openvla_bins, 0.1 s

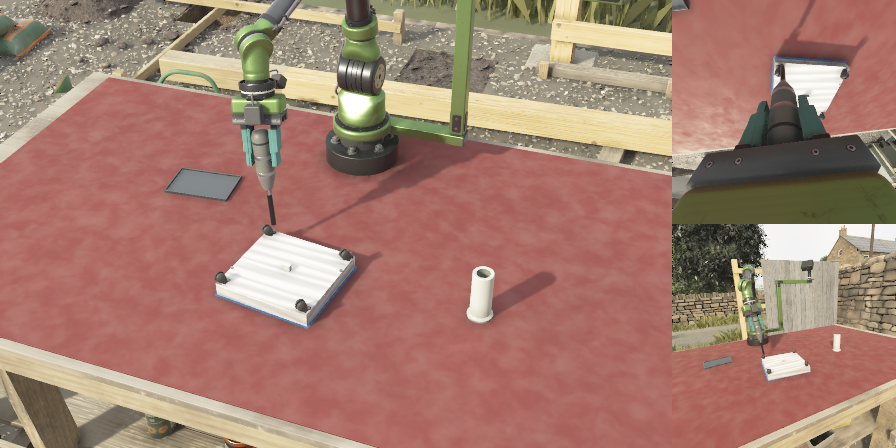R -139 -126 1721, 5 93 36, 97 3 -22, 39. Camera 1116, -2 -80 -60

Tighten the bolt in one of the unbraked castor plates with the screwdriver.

127 130 129 128 128 128 80
